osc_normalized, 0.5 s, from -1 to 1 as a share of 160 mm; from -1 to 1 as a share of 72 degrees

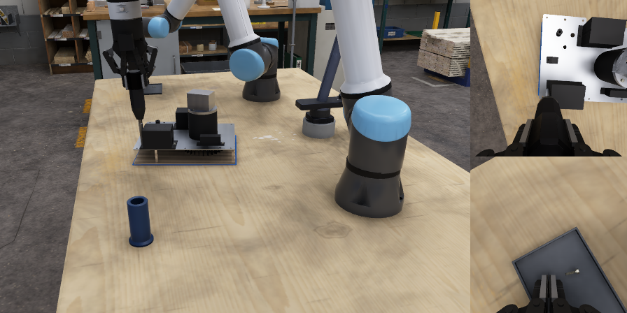R 498 -652 35, -18 -26 -95, -83 56 1, 2. L 548 77 226, -4 0 -100, -98 17 4, 34. Camera 562 1199 510, -22 -88 -41, -97 24 0

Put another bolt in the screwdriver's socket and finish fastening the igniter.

[-0.036, 0.414, 0.114, 0.175, 0.078, 0.200, 1.00, -0.020, -0.207, 0.177, -0.003, 0.001, -0.078, 0.44]
